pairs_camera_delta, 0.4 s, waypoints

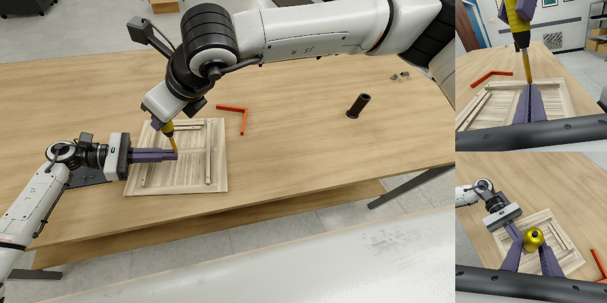R -152 -75 440, -50 20 84, 53 -69 49, 32. L -160 10 555, 94 -1 33, 21 80 -56, 2. Base. Head -12 55. Camera 537, 0 -57 -82

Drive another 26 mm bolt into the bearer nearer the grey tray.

R: position x=+0 y=-1 z=+0 rotation rx=+0.2 ry=+11.7 rz=+16.2 grip=-32 | L: position x=+0 y=+0 z=+0 rotation rx=+0.0 ry=+0.1 rz=+0.0 grip=-1
